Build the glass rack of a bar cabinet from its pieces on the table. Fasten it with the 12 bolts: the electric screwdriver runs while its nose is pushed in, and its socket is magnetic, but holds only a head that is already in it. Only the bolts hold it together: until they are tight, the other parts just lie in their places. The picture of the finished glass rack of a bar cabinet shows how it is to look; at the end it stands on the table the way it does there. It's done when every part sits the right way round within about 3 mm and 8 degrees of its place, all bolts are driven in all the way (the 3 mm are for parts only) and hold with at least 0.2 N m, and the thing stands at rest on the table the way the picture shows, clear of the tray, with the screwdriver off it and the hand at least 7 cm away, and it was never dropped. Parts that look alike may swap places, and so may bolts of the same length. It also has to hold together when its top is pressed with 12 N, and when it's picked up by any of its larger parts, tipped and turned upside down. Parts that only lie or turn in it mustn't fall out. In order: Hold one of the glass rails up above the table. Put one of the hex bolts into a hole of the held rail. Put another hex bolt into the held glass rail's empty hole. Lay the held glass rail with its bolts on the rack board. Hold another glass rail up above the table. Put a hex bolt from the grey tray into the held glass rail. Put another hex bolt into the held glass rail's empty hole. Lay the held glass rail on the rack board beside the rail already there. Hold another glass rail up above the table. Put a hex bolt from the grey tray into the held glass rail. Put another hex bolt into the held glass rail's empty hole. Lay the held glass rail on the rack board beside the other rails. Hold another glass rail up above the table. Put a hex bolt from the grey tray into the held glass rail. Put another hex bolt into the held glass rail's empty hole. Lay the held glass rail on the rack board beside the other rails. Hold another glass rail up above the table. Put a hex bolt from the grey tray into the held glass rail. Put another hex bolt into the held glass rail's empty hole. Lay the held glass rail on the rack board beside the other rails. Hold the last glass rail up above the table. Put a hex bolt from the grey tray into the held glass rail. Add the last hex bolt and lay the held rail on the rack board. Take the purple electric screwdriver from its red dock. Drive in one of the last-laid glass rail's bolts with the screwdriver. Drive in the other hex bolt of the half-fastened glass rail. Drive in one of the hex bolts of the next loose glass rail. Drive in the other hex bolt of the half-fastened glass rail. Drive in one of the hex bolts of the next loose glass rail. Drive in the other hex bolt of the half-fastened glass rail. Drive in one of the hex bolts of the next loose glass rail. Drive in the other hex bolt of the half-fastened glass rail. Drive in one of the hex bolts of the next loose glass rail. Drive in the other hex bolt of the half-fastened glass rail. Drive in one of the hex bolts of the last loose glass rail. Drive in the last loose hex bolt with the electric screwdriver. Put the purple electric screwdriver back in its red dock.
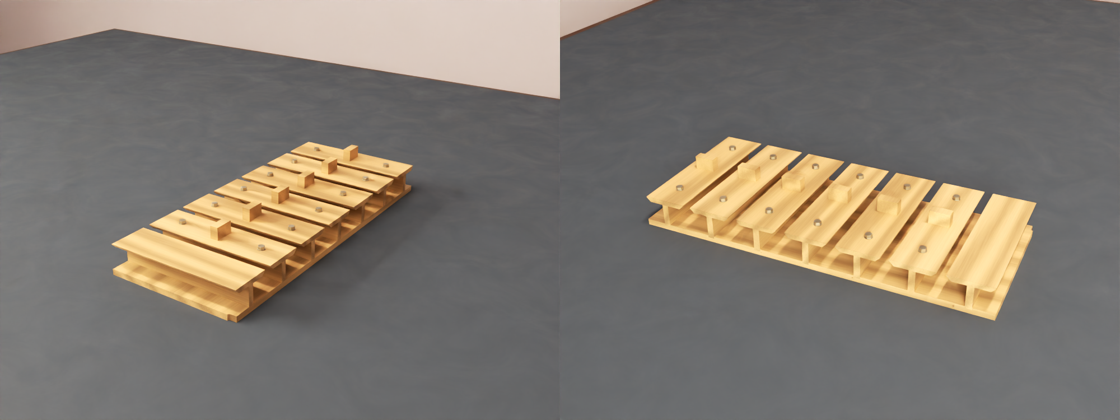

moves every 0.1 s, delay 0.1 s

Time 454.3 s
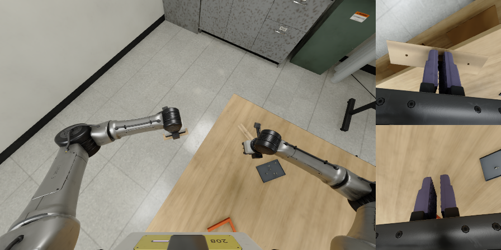C569 R579670278501600501600499495010e640610224 L490667303500600500598500520006e411615285 E500569

B505497431
B504498434
B504499437
B504499440
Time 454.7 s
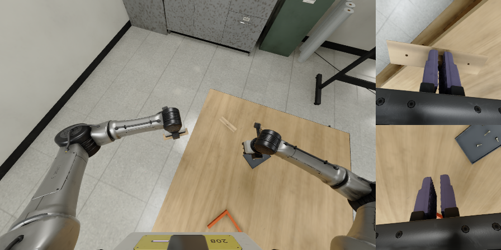C569 R581668275501600500600499495010e641609221 L491665300500600500598500521006e412613281 E500569

B503498444
B503499448
B503500452
B502499456
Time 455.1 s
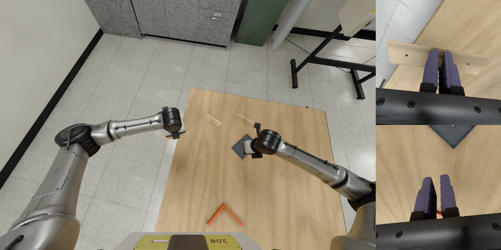C569 R577670279501600500600499496010e638610227 L487666303500600500598500522006e407614283 E500569

B501499461
B501500465
B502500469
B502500474
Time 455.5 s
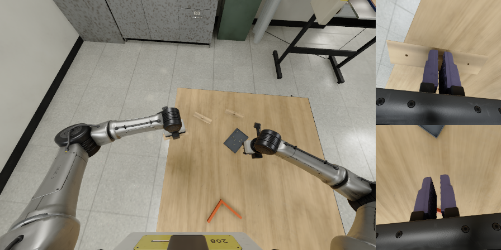C568 R577669282501600500600499498010e639609230 L487666305500600500597500523006e408614284 E500569

B501500479
B500500483
B500500488
B500500493
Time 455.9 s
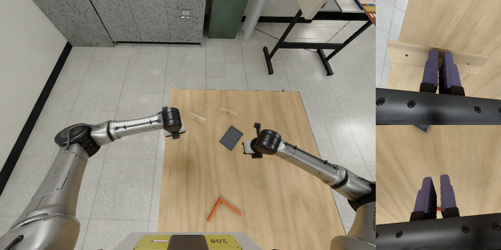C569 R576669281501600500600499499010e639609230 L486665302500600500597500525006e407613280 E500569

hold
hold
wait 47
R500501500500499500500
R500503502500495501500
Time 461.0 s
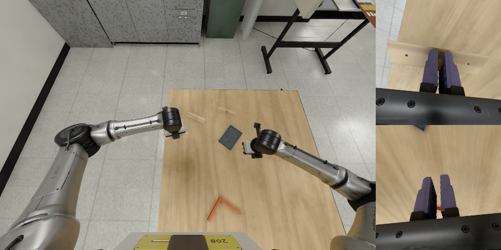C568 R576669283501600500600499499010e638609231 L485665305500600500597500524006e406614283 E500569

R499506505500489501500
R497511509499482502500
R495516511499474503500
R494520514500466505500
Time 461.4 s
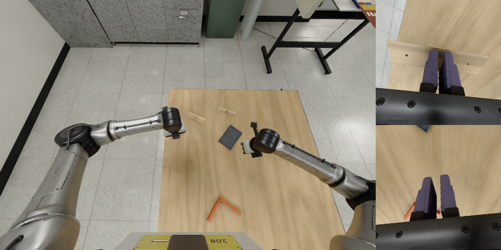C568 R575673285499600500598501518010e636611233 L485665305500600500597500524006e406614283 E500569

R494522516500461506500
R494523518501458506500
R492523519502457506500
R492523519503457507500
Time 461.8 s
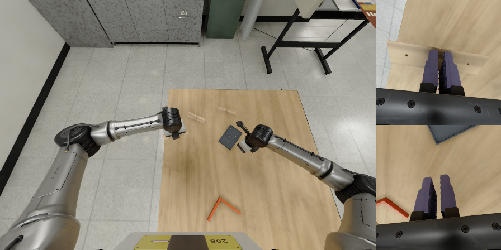C568 R572682292491600497572508569010e632614239 L485665305500600500597500524006e406614283 E500569

R492524519503458507500
R492525519504458507500
R492525518505458508500
R493525516506461507500
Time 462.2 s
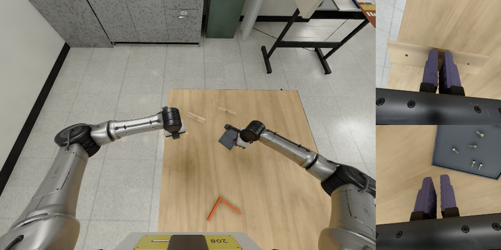C568 R568693300484598494518509598010e625618246 L485665305500600500597500524006e406614283 E500569

R495524514506466506500
R495521511505474505500
R496518507503481504500
R498513503502489502500
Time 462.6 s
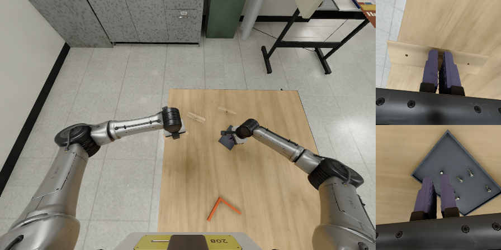C568 R566702306478597493473501596010e620622250 L485665305500600500597500524006e406614283 E500569

R500508501501496501500
R501504500
hold
R500500500
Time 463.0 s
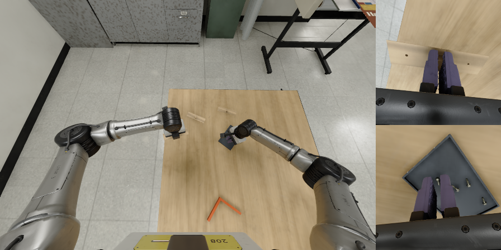C568 R566705306477597492466500594010e619623251 L485665305500600500597500524006e406614283 E500569

hold
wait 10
R498502499500499500500
R495505497
R491508495501498499500
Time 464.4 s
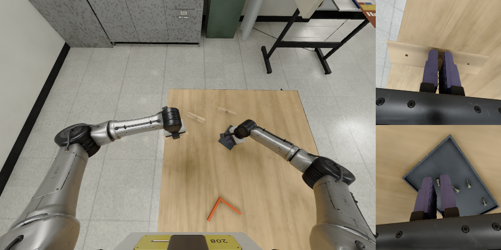C568 R565706306477597492466500594010e618624251 L485665305500600500597500524006e406614283 E500569

R491509494501498498500
R492508496
R496506498
R499505500
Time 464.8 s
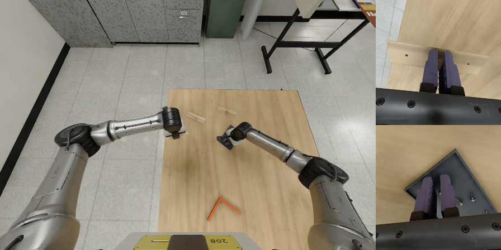C568 R562710304479598492464500593010e616626251 L485665305500600500597500524006e406614283 E500569

R501504500
R500503500
hold
R500501500500499500497
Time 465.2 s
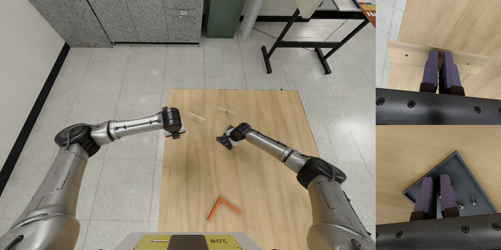C568 R562711304479598493464499593010e615626251 L485665305500600500597500524006e406614283 E500569

hold
hold
hold
hold
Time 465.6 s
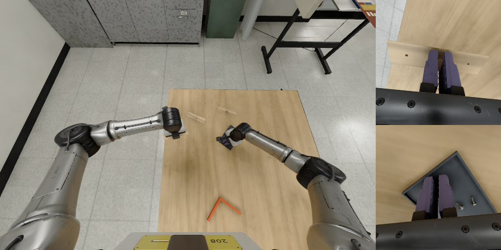C568 R562711304479598492463500593007e615626251 L485665305500600500597500524006e406614283 E500569

hold
R500498500500501500497
R500493500
R500491500500500500500
hold
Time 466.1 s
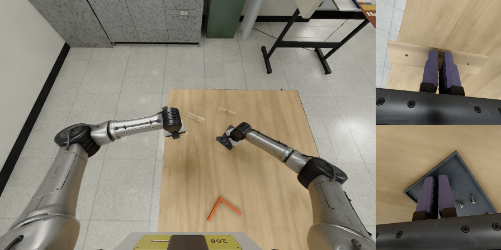C568 R562709304479598492464500593006e616625251 L485665305500600500597500524006e406614283 E500569

hold
hold
hold
Re496510492
hold
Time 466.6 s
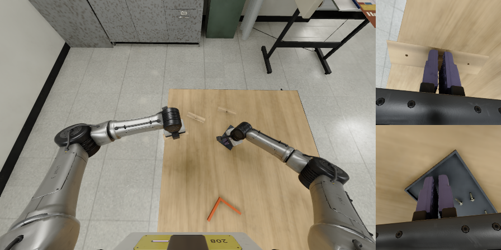C568 R562709304479598492464499593006e616627250 L485665305500600500597500524006e406614283 E500569

hold
hold
hold
hold
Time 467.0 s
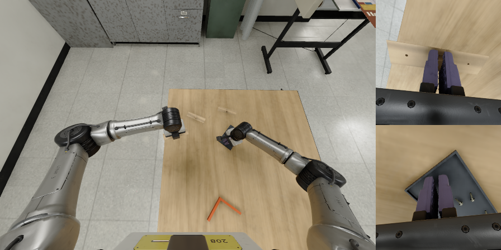C568 R562709304479598492464500593006e616628249 L485665305500600500597500524006e406614283 E500569

hold
hold
hold
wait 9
R499497500501501499500
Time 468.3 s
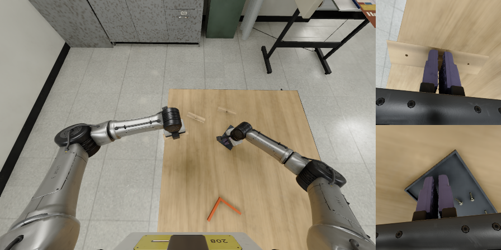C568 R562709304479598492464500593006e616628248 L485665305500600500597500524006e406614283 E500569

R496495500503503497500
R491491499507508494500
R487488499511512491500
R481485497516517489500
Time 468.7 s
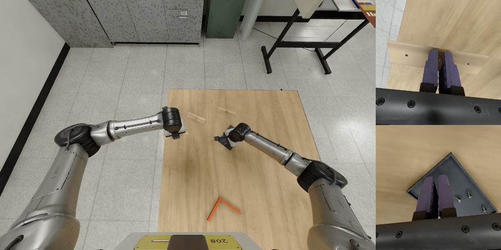C568 R559705304487599503473493596006e616628247 L485665305500600500597500524006e406614283 E500569

R475482497522522489500
R468477497527526491500
R464472498530528495500
R462468499532528501500
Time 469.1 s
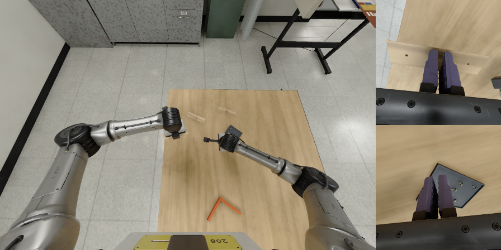C568 R546695303508592539505460592006e611636242 L485665305500600500597500524006e406614283 E500569

R463466498534526507500
R463467497533522515500
R462468496532519521500
R460470496529515527500
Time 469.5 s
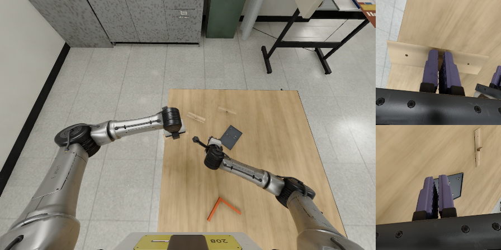C568 R531681302512566574542429556006e599647232 L485665305500600500597500524006e406614283 E500569

R458473495527510532500
R459475496525506535500e482513477
R462476497522502537500
R464475498519498539500
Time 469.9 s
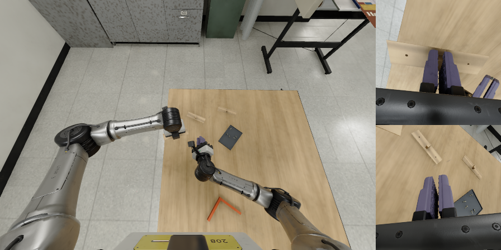C568 R514669300496537593580445526006e590653223 L485665305500600500597500524006e406613283 E500569

R465475497517495539500e488507485
R469478498514494536500
R473482502512493532500
R479487508509494524500e489503504
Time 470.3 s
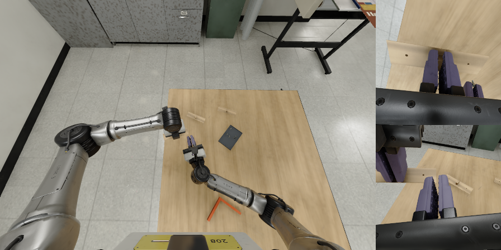C568 R501660300477508597596487524006e585656218 L485666305500600500597500524006e406614283 E500569

R484490514506495516500
R489493518503497509500
R493497518
R496500513
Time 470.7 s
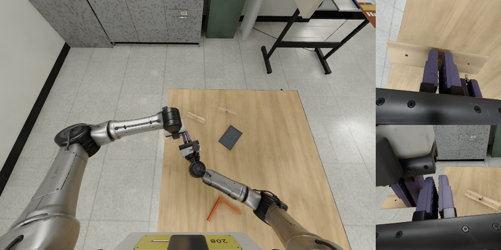C568 R496657307472498596596500528006e581656223 L485665305500600500597500524006e406614283 E500569

R498501507
R499500503
hold
hold
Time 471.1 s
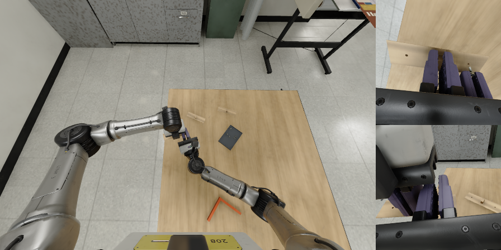C568 R496657309472498596596500528006e580656224 L485665305500600500597500524006e406614283 E500569

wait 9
R500501500
hold
R500502500
R500502500499500501500
R500502500
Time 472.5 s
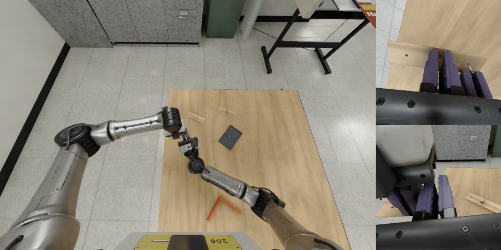C568 R496658309472499596596500528006e580656224 L485665305500600500597500524006e406614283 E500569

R500502500
R500502500500500501500
hold
hold
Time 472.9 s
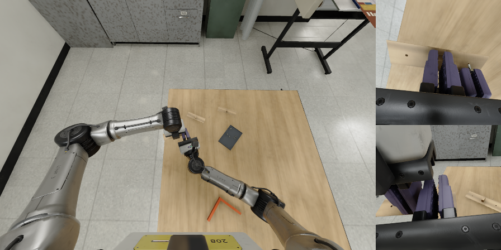C568 R496658309471499596596502529006e580656224 L485665305500600500597500524006e406614283 E500569

hold
hold
Re489505481
hold
hold
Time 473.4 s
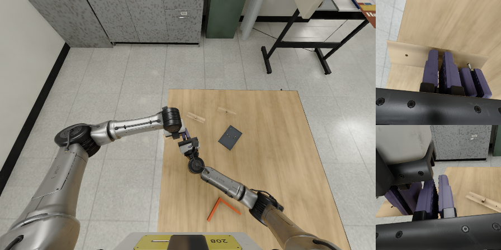C568 R496658309472499596596502528006e578657221 L485665305500600500597500524006e406614283 E500569

hold
hold
hold
hold
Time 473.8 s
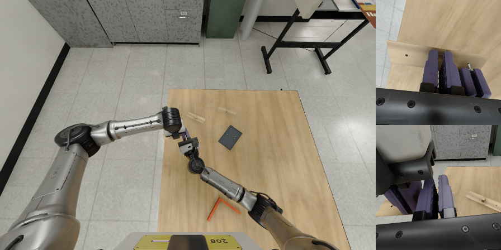C568 R496659309471499596596502529006e577658219 L485666305500600500597500524006e406614283 E500569

hold
hold
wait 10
R500501500
R500502500
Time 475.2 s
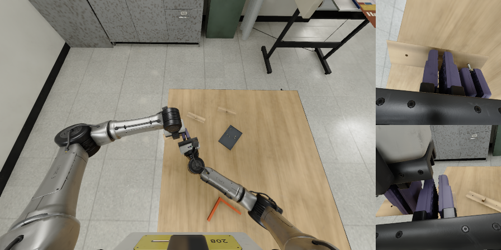C568 R496659309472499596596502528006e577658219 L485666305500600500597500524006e406614283 E500569

R500502500
R500502500
hold
hold
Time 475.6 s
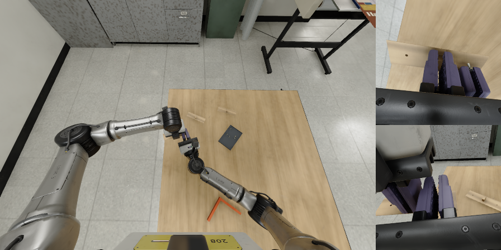C568 R496659309472499596596502529006e577658219 L485666305500600500597500524006e406614283 E500569

hold
hold
Re492503487
hold
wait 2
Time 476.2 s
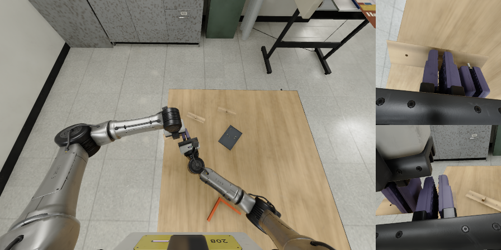C568 R495660308471499596596502529006e574658216 L485666304500600500597500524006e406614283 E500569

hold
hold
hold
hold
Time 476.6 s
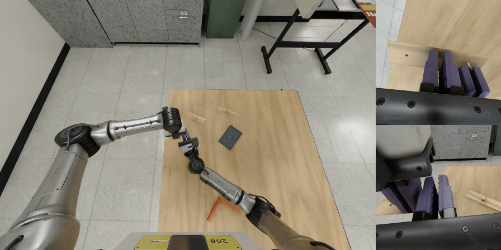C568 R496659309471499596596502529006e574658216 L485666305500600500597500524006e406614283 E500569

hold
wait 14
R500502500
R500503499500500500505
hold
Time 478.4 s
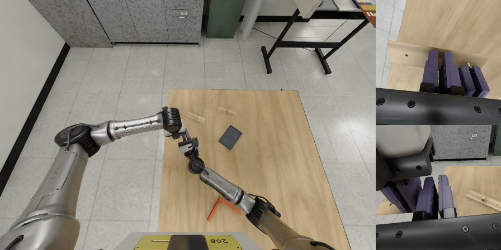C568 R496660309471499596596502529006e574658215 L485666305500600500597500524006e406614283 E500569

hold
hold
R500500499
R502500496
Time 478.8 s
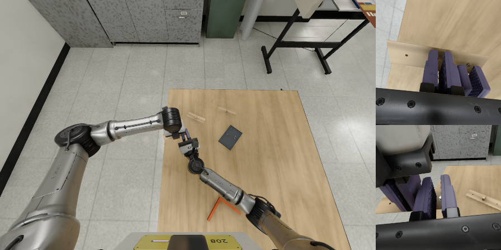C568 R496660308471499596596502529011e574658215 L485666305500600500597500524006e406614283 E500569

R504500492 L500500500500499500500
R507500485 L500500500500494500500
R510501482498499501500 L500501500500487500500
R516506484492498504500 L500501500500478500500
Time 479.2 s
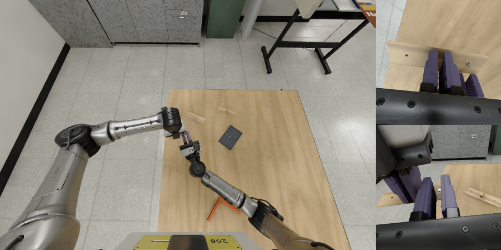C568 R498660303471500596596503529011e578658211 L485666305500600500594500533006e406614282 E500569

R524510491486498508503 L501500500500470500500
R532515501479498512500e534490502 L501499500500466500500
R537520510473499515500 L500500500500468500500
R540523517469500516500 L500500501500476500500
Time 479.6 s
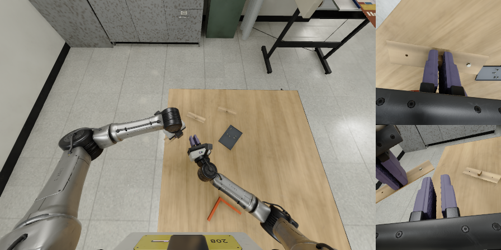C568 R511667302467522592592527527014e591654210 L485666305500600500570500571006e407619280 E500569

R541525520467502515496e544476535 L500500500500484500500
R542527521466506514500 L500499500500492500500
R544527521466509512500
R543527520467511509506 L500500500
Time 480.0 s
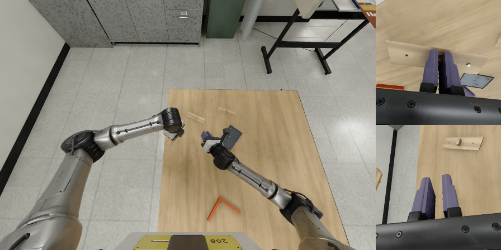C568 R528678310465555576584554501014e608644224 L485665305500600500559500581006e407620279 E500569

R543526519469514505500e521477532 L500501500500500500500
R545525517471517502500
R548524516472519499500
R548524518475522495500
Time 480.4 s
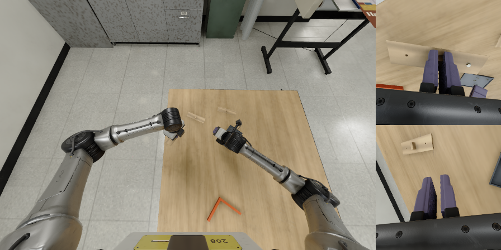C568 R545687317474578557578552464010e614637233 L485665305500600500559500581006e408620279 E500569

R546524519477523492500
R543524517481523490500
R540523514484522488500e485500521
R533521511488518489500
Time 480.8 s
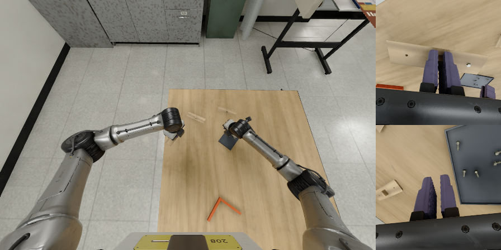C568 R567699324502595531561523424010e610636243 L485666305500600500559500581006e408620279 E500569

R524518510493513491500
R514514507496508494500
R506509503
R501504501
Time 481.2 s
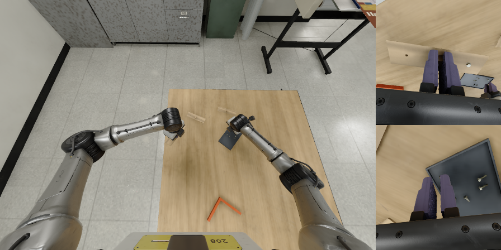C568 R574704327514596522552512416010e605637248 L485666305500600500559500581006e408620279 E500569

hold
hold
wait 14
R501501500
R503504502500498500500
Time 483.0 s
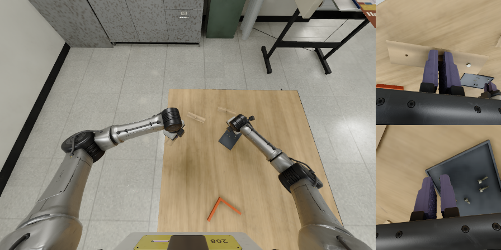C568 R574705327514596523552512416010e605637248 L485666305500600500559500581006e408620279 E500569

R506508505501495501500
R507509507502494502500
R507509506502494502500
R504507503
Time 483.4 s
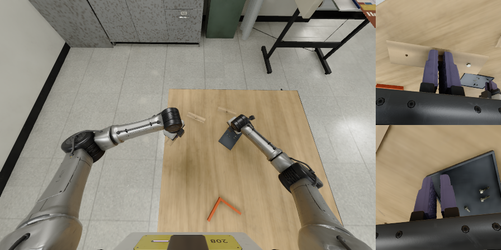C568 R576708329511596525558514420010e605636248 L485666305500600500559500581006e408620279 E500569

R501505501
R500504500
R500504500
hold
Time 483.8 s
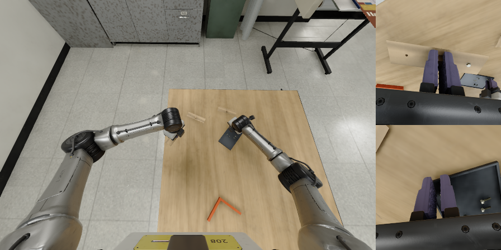C568 R577710330510596526559515421010e604637248 L485666305500600500559500581006e408620279 E500569

R500501500500500500497
R500501500
hold
hold
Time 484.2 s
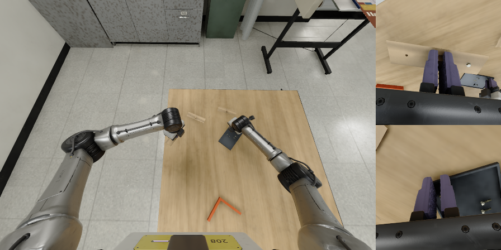C568 R577711330510596526559515421007e604637248 L486666305500600500559500581006e408620279 E500569

hold
hold
R499500500500500500497
R499496500
